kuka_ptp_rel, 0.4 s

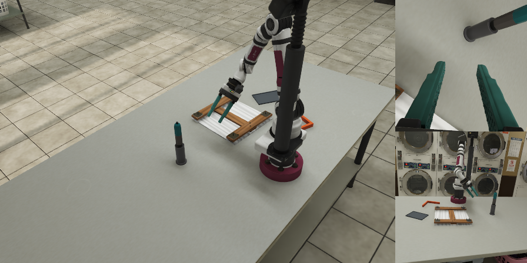R joints 19 14 136 41 60 -30, 289 71 162, 15 64 -75, 73 44 52, 43. Camera -442 906 975, 55 -55 -62, -73 -68 -5

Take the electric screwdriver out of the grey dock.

PTP_REL {A1 -14.52, A2 -4.54, A3 -8.23, A4 -13.89, A5 -2.22, A6 1.96}
GRIP(46.2)
